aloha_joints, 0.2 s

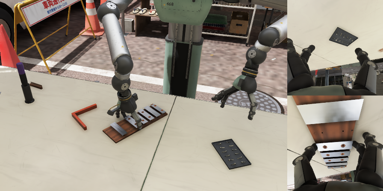R joints 81 10 -116 52 -65 21 -102, 585 -112 23, -19 11 -98, -54 -84 1, 90, tips 0 -56 145, 23 78 145, 0 52 147, -23 84 143. L joints 82 74 -99 117 -51 -18 3, 524 329 142, 40 -15 -91, 52 85 9, 111, tips 0 66 145, 23 -103 129, 0 -63 147, -23 -102 129. Torso joints 766. Base. Camera 1493 218 808, -80 -24 -56, -29 96 1
[1.433, 1.284, -1.735, 2.034, -0.893, -0.313, 0.060, 0.88, 0.000, 0.066, 0.145, 0.023, -0.103, 0.129, 0.000, -0.063, 0.147, -0.023, -0.102, 0.129, 1.414, 0.180, -2.028, 0.914, -1.140, 0.371, -1.780, 0.72, 0.000, -0.056, 0.145, 0.023, 0.078, 0.145, 0.000, 0.052, 0.147, -0.023, 0.084, 0.143, 0.766, 0.000, 0.000, 0.000]

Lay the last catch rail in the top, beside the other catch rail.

[1.434, 1.284, -1.735, 2.035, -0.893, -0.313, 0.061, 0.88, 0.000, 0.066, 0.145, 0.023, -0.104, 0.128, 0.000, -0.064, 0.147, -0.023, -0.102, 0.129, 1.422, 0.211, -2.010, 1.003, -1.125, 0.283, -1.728, 0.60, 0.000, -0.044, 0.146, 0.023, 0.078, 0.145, 0.000, 0.034, 0.146, -0.023, 0.089, 0.140, 0.766, 0.000, 0.000, 0.000]
